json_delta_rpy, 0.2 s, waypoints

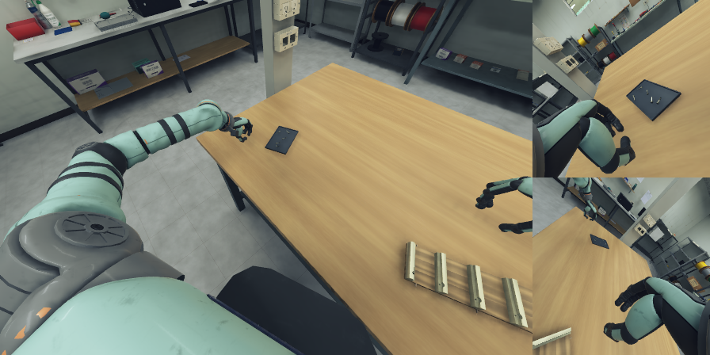R 419 -253 252, 0 0 -100, 82 58 0, 30, tips 13 18 104, 18 60 105, 4 61 105. L 577 366 74, 5 -16 -99, -100 6 -6, 4, tips 15 -27 91, 15 -51 92, 5 -36 62. Base. Head 26 48. Camera 137 35 580, 49 29 -82, 43 -90 -6

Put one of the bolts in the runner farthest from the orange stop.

{"right": {"position": {"x": 0.5, "y": 0.0, "z": -0.3}, "thumb": {"thumb_x": 0.2, "thumb_y": -0.1, "thumb_z": 0.0}, "index": {"index_x": 0.0, "index_y": 0.1, "index_z": 0.0}, "middle": {"middle_x": 0.0, "middle_y": 0.1, "middle_z": 0.0}}, "left": {"position": {"x": 24.8, "y": -25.9, "z": -4.8}, "rotation": {"roll": -3.0, "pitch": 0.2, "yaw": 16.0}, "grip": 0.04, "thumb": {"thumb_x": 0.1, "thumb_y": 0.0, "thumb_z": 0.1}, "index": {"index_x": 0.0, "index_y": -0.4, "index_z": 0.5}, "middle": {"middle_x": 0.1, "middle_y": 0.0, "middle_z": -0.4}}, "base": {"forward": -0.4, "left": -0.4, "turn_left": 0.0}, "head": {"pan": -0.5, "tilt": 0.0}}
